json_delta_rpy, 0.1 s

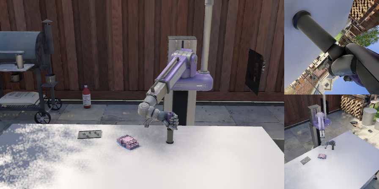R 640 -84 127, 83 55 -11, -56 80 -23, 0, tips 35 64 101, 20 35 80, 6 29 76, -8 26 74, -20 30 73. Base. Camera 2117 -220 877, -94 -4 -35, -4 100 0

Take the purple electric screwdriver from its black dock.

{"arm": {"position": {"x": 0.0, "y": 0.1, "z": 1.2}, "index": {"index_x": 0.1, "index_y": -0.3, "index_z": -1.6}, "ring": {"ring_x": 0.0, "ring_y": -0.1, "ring_z": -1.3}, "little": {"little_x": 0.1, "little_y": -0.1, "little_z": -1.2}}}
